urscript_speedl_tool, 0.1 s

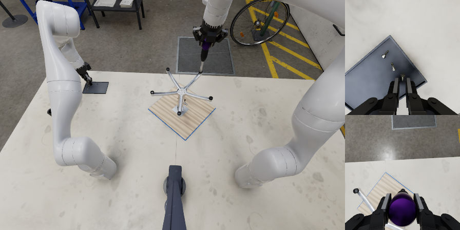R 146 435 617, 3 92 38, 99 1 -10, 36. L -533 779 704, 0 100 0, -78 0 63, 10. Camera 1570, 0 86 51, 100 0 0

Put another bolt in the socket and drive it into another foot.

speedl(in_tool([0.000, 0.000, 0.000, 0.00, 0.00, 0.00]), a=5) # right
rq_move(175) # right
speedl(in_tool([0.003, 0.000, 0.012, 0.00, 0.00, 0.00]), a=5) # left
rq_move(225) # left
